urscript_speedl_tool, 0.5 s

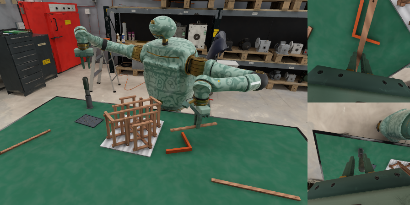R -451 356 1179, 0 100 0, 99 0 15, 25. L 222 500 720, 1 100 0, -25 1 97, 13. Base. Camera 628, 1 47 88, 100 -2 0

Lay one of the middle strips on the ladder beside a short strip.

speedl(in_tool([0.000, 0.000, 0.000, 0.00, 0.00, 0.00]), a=5) # right
rq_move(196) # right
speedl(in_tool([0.120, 0.050, -0.089, 0.00, 0.00, -0.70]), a=5) # left
rq_move(254) # left
set_base([0.000, 0.000, 0.000])
